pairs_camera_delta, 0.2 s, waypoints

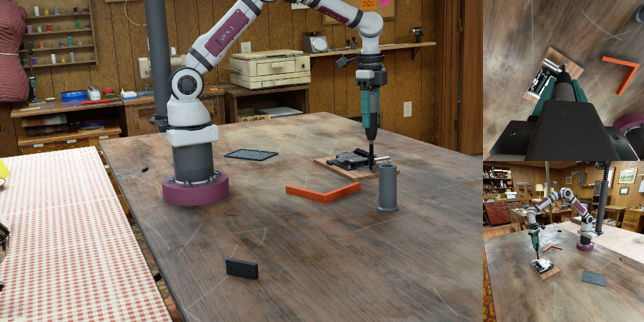R 338 -103 1528, 6 96 26, -68 23 -70, 33. Camera 450, -7 -97 -25

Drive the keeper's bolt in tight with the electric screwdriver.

position x=+0 y=+3 z=+0 grip=-10
